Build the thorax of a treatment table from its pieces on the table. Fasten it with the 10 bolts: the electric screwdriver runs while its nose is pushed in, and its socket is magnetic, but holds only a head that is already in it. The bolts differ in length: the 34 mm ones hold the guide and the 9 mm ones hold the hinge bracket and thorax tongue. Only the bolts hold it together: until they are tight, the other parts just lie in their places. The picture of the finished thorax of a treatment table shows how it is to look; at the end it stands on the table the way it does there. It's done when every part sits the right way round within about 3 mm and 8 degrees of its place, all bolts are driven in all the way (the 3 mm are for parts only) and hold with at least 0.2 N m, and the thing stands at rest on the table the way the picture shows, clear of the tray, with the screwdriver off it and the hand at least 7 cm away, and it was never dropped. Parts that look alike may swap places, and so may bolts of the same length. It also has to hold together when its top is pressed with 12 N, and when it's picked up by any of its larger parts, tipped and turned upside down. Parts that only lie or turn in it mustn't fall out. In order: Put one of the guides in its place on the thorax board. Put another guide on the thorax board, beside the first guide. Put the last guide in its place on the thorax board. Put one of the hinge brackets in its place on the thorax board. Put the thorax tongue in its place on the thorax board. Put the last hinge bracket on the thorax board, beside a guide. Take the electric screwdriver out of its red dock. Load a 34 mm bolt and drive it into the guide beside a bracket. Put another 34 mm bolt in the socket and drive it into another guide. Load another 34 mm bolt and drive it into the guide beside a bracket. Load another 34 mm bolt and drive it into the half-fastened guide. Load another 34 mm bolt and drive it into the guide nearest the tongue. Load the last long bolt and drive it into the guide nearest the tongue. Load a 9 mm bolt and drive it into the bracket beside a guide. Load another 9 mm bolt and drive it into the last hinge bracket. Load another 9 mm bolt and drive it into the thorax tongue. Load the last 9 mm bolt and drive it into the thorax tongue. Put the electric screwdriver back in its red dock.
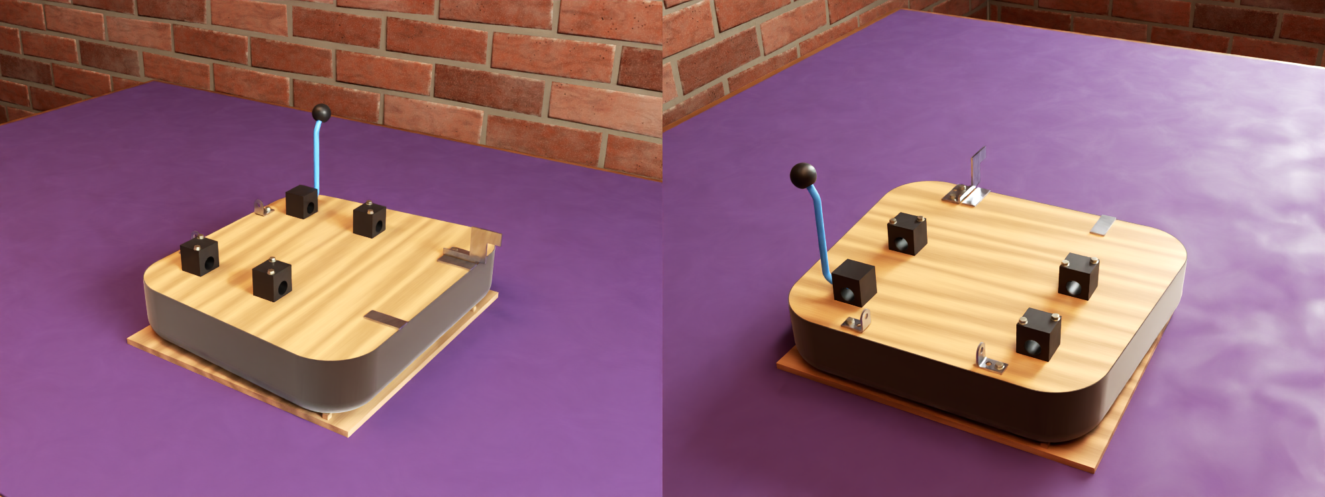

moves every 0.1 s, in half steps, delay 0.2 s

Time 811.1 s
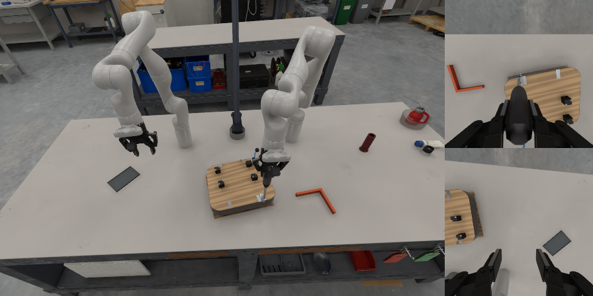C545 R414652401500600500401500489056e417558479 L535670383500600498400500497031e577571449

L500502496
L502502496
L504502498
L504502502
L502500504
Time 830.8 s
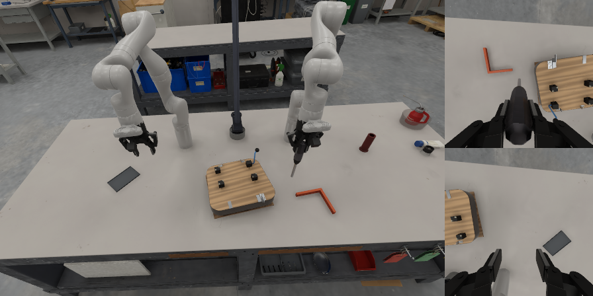C545 R414652401500600500401500489056e417558479 L571656404500600498400500491031e593559478

L593492557
L593494557500496500500
L593496555500494500500
L595496552
L594496549502494498500
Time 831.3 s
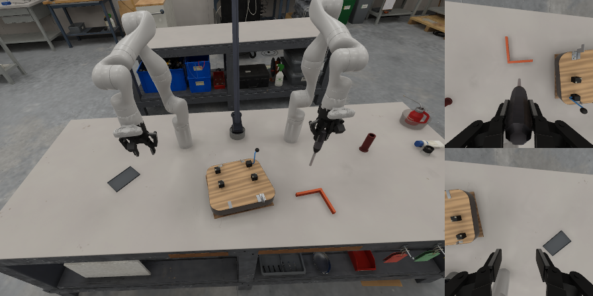C545 R414652401500600500401500489056e417558479 L596655419500600498401500486031e596556496

L591496551502494498500
L589496551500494500500
L591496551500494500500
L596494550
L595496551502496498500
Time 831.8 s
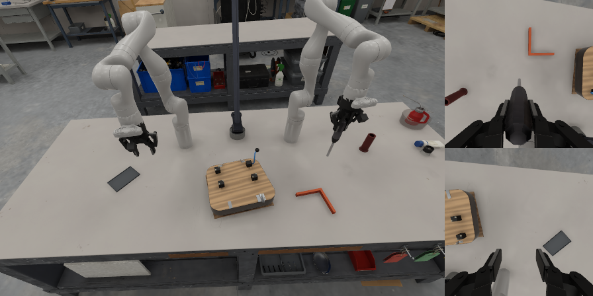C545 R414652401500600500401500489056e417558479 L618655431500600498402500482031e595556506

L595496552500494498500
L593498551500494498500
L591498551500494500500
L593498551
L595498552500496498500
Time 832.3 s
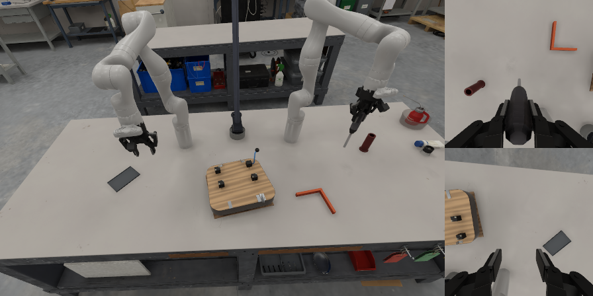C545 R414652401500600500401500489056e417558479 L643654445501600498403500478031e594556506

L597500552500494498500
L597502554500494498500
L593502551500494500500
L588502549500494500500
L584498546
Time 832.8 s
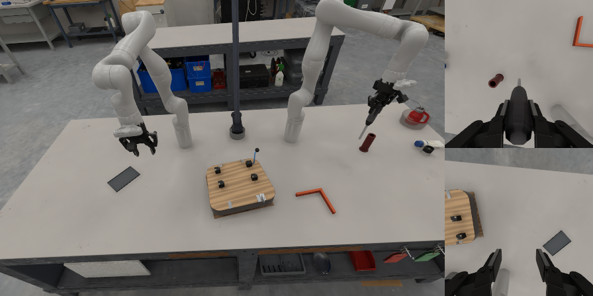C545 R414652401500600500401500489056e417558479 L668654459501600498404500473031e600556496

L580496544500496498500
L567500537500496498500
L551510529
L530514517
L512516505
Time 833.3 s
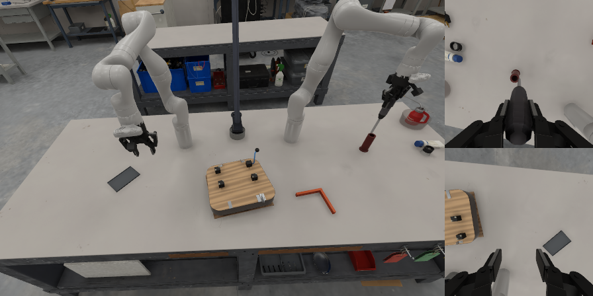C545 R414652401500600500401500489056e417558479 L691655471500600498405500469031e613559485

hold
hold
L500498500500498500500
hold
hold
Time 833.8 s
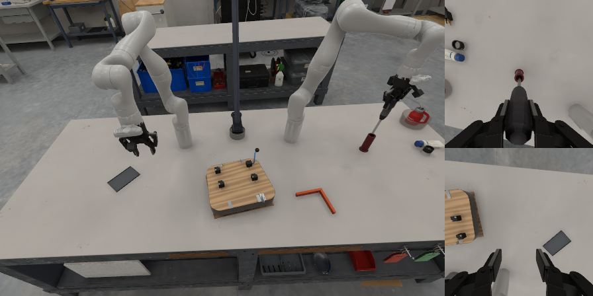C545 R414652401500600500401500489056e417558479 L693658473501600499405500469031e617560483

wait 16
L498504498
L496518498500500498500
L498536498
L500552500
L502564502
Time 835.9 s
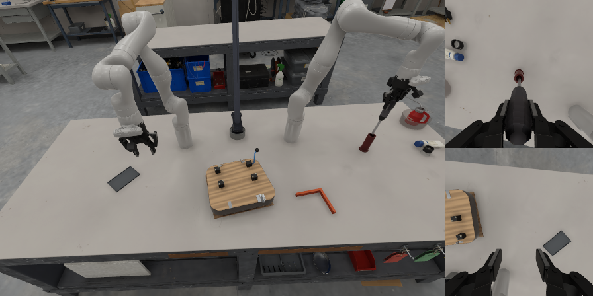C545 R414652401500600500401500489056e417558479 L693660473501600499405501468031e617560483

L500572504
L500570502
L496564498
L498552498
L498538498
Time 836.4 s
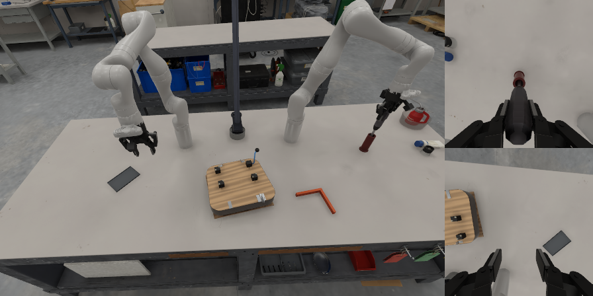C545 R414652401500600500401500489056e417558479 L693677473501600499405501469031e622562479

L500524500
L502516500
L502512500
hold
hold
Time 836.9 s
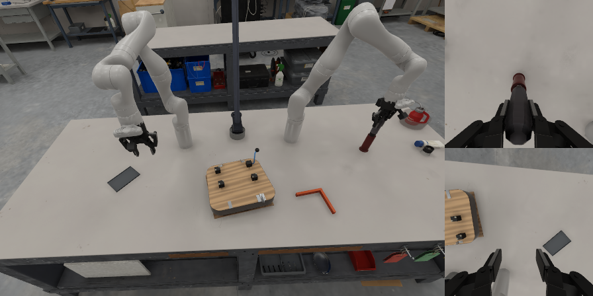C545 R414652401500600500401500489056e417558479 L693687472502600499405501469031e626564477

hold
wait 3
L498502500500502500525
hold
L498502500500500500500
L502500500
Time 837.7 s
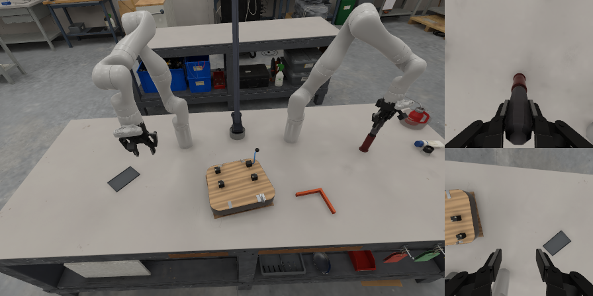C545 R414652401500600500401500489056e417558479 L693688472502600499405501469032e626564476

hold
L502492500
L500478500
L500458500
L502446498
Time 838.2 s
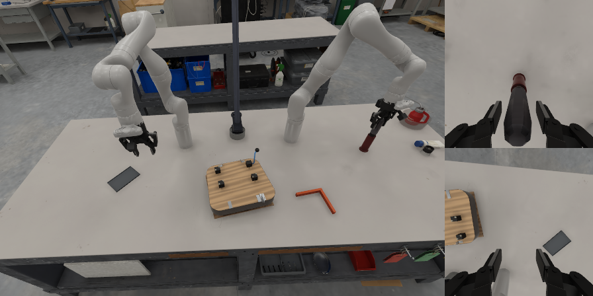C545 R414652401500600500401500489056e417558479 L693688472502600499405501469056e626564476

L504436498
L500430498
L500434500
L500448500
L500464502
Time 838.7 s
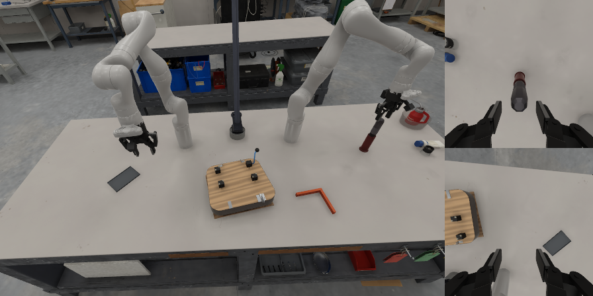C545 R414652401500600500401500489056e417558479 L693675472502600499405502469056e620561481

L500476502
L500488500
L500496500
hold
hold
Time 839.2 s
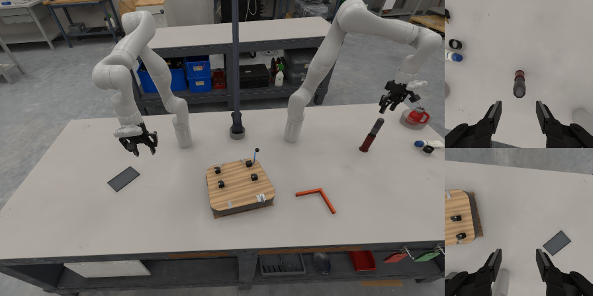C545 R414652401500600500401500489056e417558479 L693663472502600499405502469056e617560483

hold
hold
hold
hold
hold
